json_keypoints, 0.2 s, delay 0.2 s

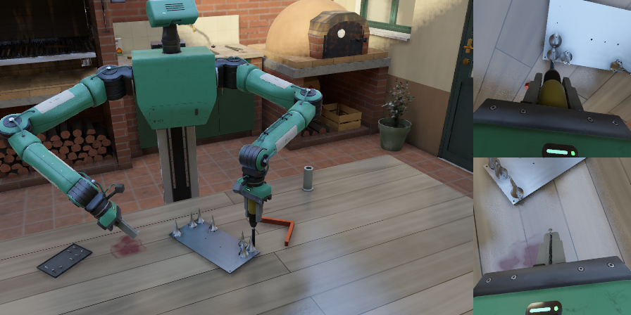R 586 -223 851, 11 63 -77, 98 4 17, 2. L 665 165 902, 0 -1 -100, -85 -53 0, 34. Base. Camera 1768 -149 1637, -88 21 -42, 24 97 -2
{"right": {"points": [573.3, -298.0, 943.6, 575.6, -223.0, 849.3, 597.2, -222.2, 853.0]}, "left": {"points": [664.4, 166.5, 1021.5, 641.8, 151.1, 901.6, 687.7, 179.7, 901.4]}, "base": [0.0, 0.0, 0.000]}

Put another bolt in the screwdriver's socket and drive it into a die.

{"right": {"points": [573.2, -272.5, 945.2, 584.7, -187.9, 860.3, 604.1, -192.9, 860.3]}, "left": {"points": [664.3, 167.0, 1017.4, 656.2, 160.2, 897.4, 673.5, 171.0, 897.4]}, "base": [0.1, 0.0, 0.000]}
